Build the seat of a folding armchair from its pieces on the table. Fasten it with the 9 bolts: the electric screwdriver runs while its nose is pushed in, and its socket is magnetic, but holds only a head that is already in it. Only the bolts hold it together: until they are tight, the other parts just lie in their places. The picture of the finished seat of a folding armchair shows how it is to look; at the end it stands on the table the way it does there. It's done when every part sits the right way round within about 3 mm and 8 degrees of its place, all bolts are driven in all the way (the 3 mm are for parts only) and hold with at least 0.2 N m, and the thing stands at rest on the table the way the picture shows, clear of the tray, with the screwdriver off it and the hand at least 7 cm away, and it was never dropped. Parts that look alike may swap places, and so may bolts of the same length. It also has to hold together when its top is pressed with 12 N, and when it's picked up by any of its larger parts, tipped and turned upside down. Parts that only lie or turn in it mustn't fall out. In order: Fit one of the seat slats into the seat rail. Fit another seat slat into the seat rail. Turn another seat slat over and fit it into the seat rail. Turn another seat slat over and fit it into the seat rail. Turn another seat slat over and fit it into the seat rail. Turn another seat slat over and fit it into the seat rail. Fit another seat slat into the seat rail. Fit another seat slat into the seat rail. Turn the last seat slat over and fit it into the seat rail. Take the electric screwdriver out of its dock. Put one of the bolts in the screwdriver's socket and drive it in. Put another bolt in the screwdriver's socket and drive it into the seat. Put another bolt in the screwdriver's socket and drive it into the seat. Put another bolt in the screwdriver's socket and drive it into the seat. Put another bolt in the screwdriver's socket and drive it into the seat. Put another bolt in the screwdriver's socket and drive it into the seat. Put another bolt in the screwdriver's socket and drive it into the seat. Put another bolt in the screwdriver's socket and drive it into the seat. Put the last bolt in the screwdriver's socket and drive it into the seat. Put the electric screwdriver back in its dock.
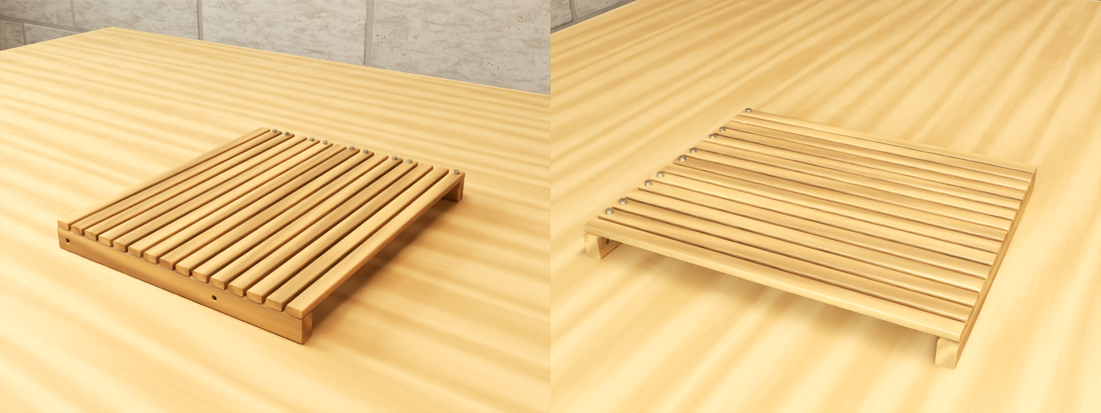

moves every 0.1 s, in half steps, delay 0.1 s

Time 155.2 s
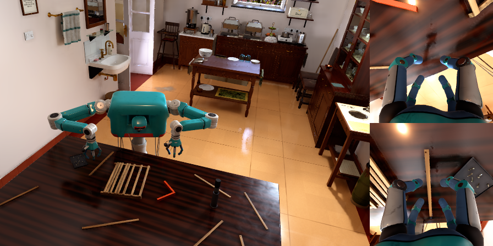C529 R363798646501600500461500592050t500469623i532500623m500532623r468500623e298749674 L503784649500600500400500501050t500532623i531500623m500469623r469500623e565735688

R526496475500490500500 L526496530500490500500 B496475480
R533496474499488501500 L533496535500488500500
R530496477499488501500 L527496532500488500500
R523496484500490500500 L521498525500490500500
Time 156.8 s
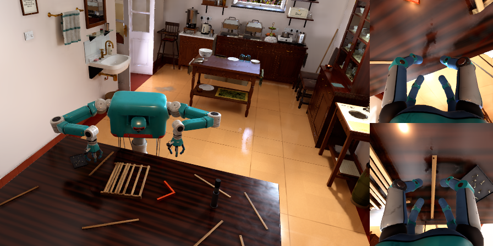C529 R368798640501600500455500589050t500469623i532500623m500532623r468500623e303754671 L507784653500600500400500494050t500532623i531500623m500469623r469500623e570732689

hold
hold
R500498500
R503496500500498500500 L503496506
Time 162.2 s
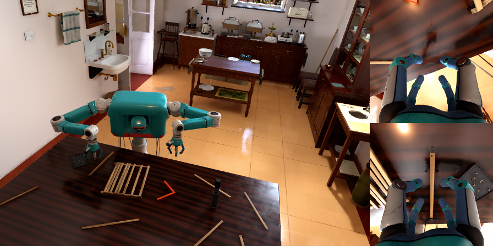C529 R368798641501600500455500589050t500469623i532500623m500532623r468500623e303754673 L507784653500600500400500495050t500532623i531500623m500469623r469500623e570732689

hold
hold
hold
hold
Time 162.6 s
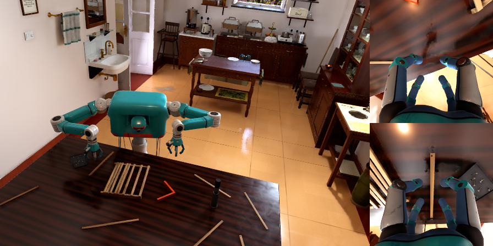C529 R368798641501600500455500589050t500469623i532500623m500532623r468500623e303754673 L507784653500600500400500495050t500532623i531500623m500469623r469500623e570732689

hold
hold
hold
hold
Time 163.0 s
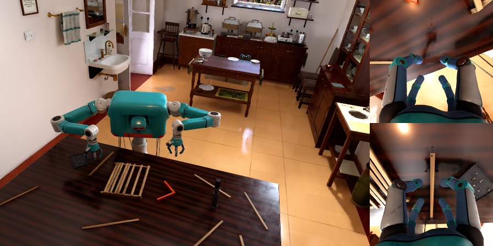C529 R368798641501600500455500589050t500469623i532500623m500532623r468500623e303754673 L507784653500600500400500495050t500532623i531500623m500469623r469500623e570732689

hold
hold
hold
hold
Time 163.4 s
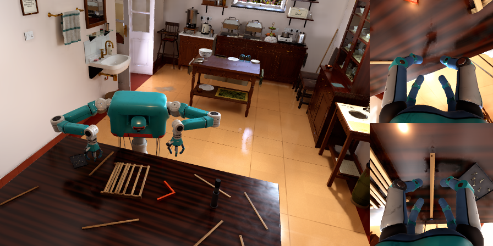C529 R368798641501600500455500589050t500469623i532500623m500532623r468500623e303754673 L507784653500600500400500495050t500532623i531500623m500469623r469500623e570732689

hold
hold
hold
R500500500
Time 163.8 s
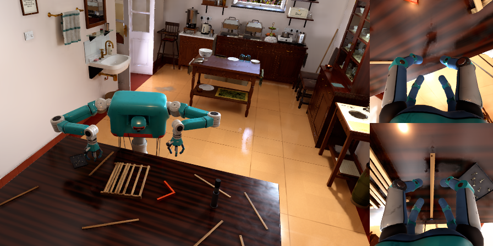C529 R368798641501600500455500589050t500469623i532500623m500532623r468500623e303754673 L507784653500600500400500495050t500532623i531500623m500469623r469500623e570732689

R499516501
R498534504
R498554504
R497568503499500499500
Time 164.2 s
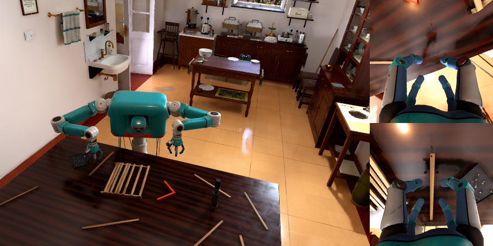C529 R368803641500600501455500589050t500469623i532500623m500532623r468500623e303756674 L507784653500600500400500495050t500532623i531500623m500469623r469500623e570732689

R497564503
R497552503
R497538503
R499528501
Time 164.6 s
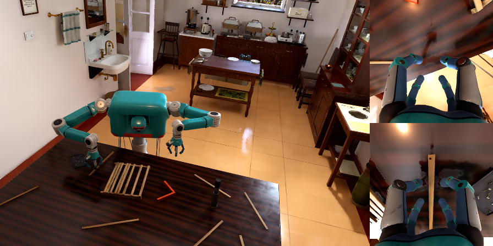C529 R367817642501600500455500589050t500469623i532500623m500532623r468500623e303762677 L507784653500600500400500495050t500532623i531500623m500469623r469500623e570732689

R499524501
R500520500
hold
R499500501
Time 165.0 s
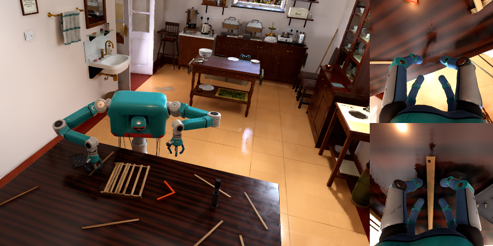C529 R367823642501600500455500589050t500469623i532500623m500532623r468500623e303765678 L507784653500600500400500495050t500532623i531500623m500469623r469500623e570732689

hold
hold
hold
hold
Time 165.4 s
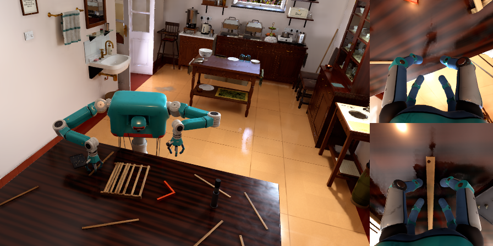C529 R367823642501600500455501589050t500469623i532500623m500532623r468500623e303765678 L507784653500600500400500495050t500532623i531500623m500469623r469500623e570732689

hold
R501498501
hold
hold
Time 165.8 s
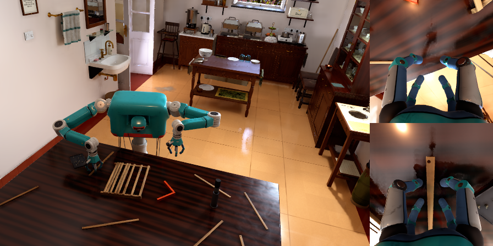C529 R367823642501600500455501589050t500469623i532500623m500532623r468500623e303765678 L507784653500600500400500495050t500532623i531500623m500469623r469500623e570732689

R500500500t500502500i499500500m500498500r502500500
Rt500510500i490500500m500490500r510500500
R499498501t500512500i488500500m500488500r512500500
Rt500512500i488500500m500487500r513500500
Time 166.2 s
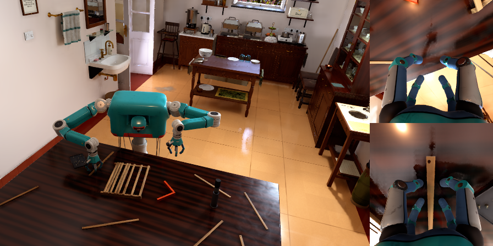C529 R367823642501600500455500589045t500472623i530500623m500530623r471500623e304765678 L507784653500600500400500495050t500532623i531500623m500469623r469500623e570732689

R500498500t500505500i489500500m500488500
Rt500505500i495500500m500494500r506500500
Ri496500499m500496499r503500499
Rt500507497i491500495m500490495r510500495
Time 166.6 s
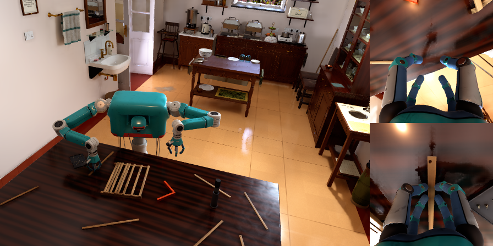C529 R367823642501600500455500589022t500482623i518500624m500518624r482500624e304765678 L507784653500600500400500495050t500532623i531500623m500469623r469500623e570732689

Rt500512493i482500490m500482490r519500490
Rt500514492i479500488m500480488r520500488
Rt500510494i481500489
Rt500511494i480500488r520500488
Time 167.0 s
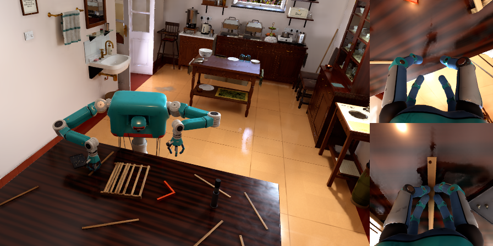C529 R367823641501600500455501589014t500488621i516500622m500515622r485500622e303765678 L507784653500600500400500495050t500532623i531500623m500469623r469500623e570732689

Rt500511493i479500487m500480487r521500487
hold
hold
R501500501
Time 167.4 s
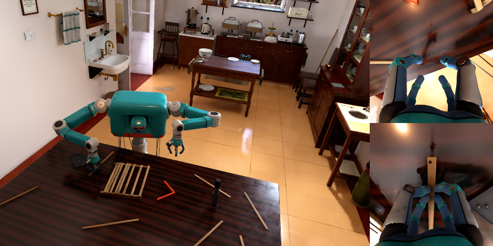C529 R367823641501600500455501589014t500488621i515500622m500515622r485500622e303765678 L507784653500600500400500495050t500532623i531500623m500469623r469500623e570732689

hold
hold
hold
hold
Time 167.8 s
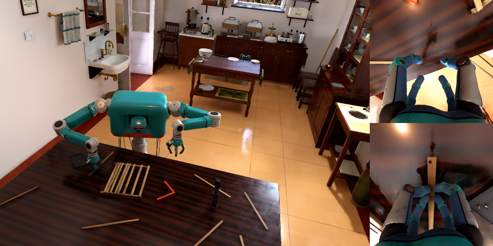C529 R367823641501600500455501589014t500488621i516500622m500515622r485500622e304765678 L507784653500600500400500495050t500532623i531500623m500469623r469500623e570732689

hold
Re497474489
hold
hold
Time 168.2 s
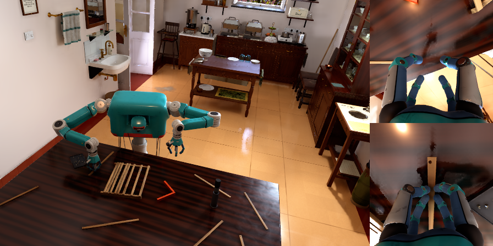C529 R367823641501600500455501589014t500488621i516500622m500515622r485500622e303763677 L507784653500600500400500495050t500532623i531500623m500469623r469500623e570732689

R500498503
hold
hold
hold
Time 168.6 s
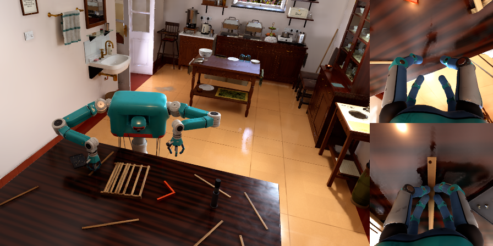C529 R367823642501600500455501589014t500488621i515500622m500515622r485500622e303762676 L507784653500600500400500495050t500532623i531500623m500469623r469500623e570732689

hold
Lt500497500i498500500m500502500r502500500
R501486501 L499494499500498503500t500494500i495500500m500504500r504500500
R501468501 L496492496500496508500m500504500r504500500
